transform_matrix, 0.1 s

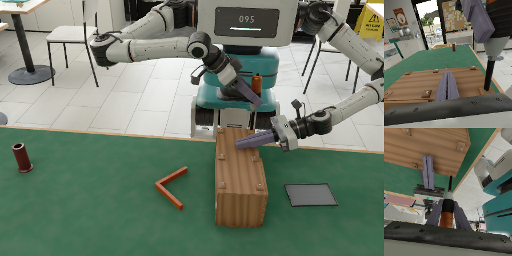R 309 47 269, -12 71 -69, -98 -17 0, 33. L 401 3 152, 16 -94 -29, -99 -17 -1, 2. Base. Camera 1275 -68 813, -82 -8 -57, -10 99 1
right matrix: 0.122 -0.985 -0.125 0.309 -0.682 -0.175 0.710 0.047 -0.721 -0.002 -0.693 0.269; gripper: 0.033
left matrix: 0.041 -0.986 0.163 0.401 -0.283 -0.168 -0.944 0.003 0.958 -0.008 -0.286 0.152; gripper: 0.002
base: 0.000 0.000 0.000

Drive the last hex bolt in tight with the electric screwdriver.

right matrix: 0.121 -0.985 -0.125 0.310 -0.692 -0.174 0.701 0.045 -0.712 0.002 -0.702 0.264; gripper: 0.023
left matrix: 0.052 -0.986 0.161 0.401 -0.307 -0.169 -0.937 0.005 0.950 -0.001 -0.311 0.142; gripper: 0.006
